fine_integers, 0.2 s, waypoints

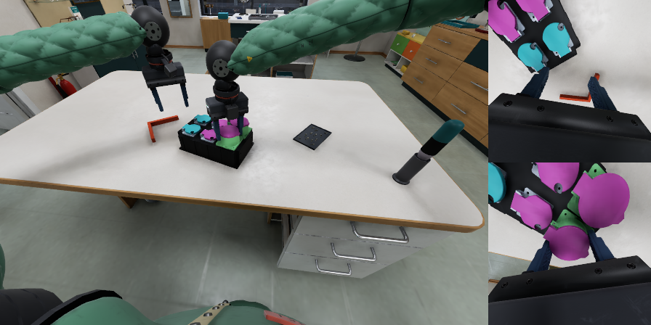R 601 114 111, 0 1 -100, 50 -86 0, 63. L 670 312 162, 0 0 -100, -48 88 0, 72. Base. Camera 142 13 459, 69 8 -72, 12 -99 0
60146,11425,11104,-30264,-8191,-71,6277,66979,31245,16170,-7810,30419,39,7184,0,0,0

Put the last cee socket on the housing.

60142,11493,10616,-30223,-8178,-100,5290,66985,31235,16167,-7808,30412,44,7184,0,1,1
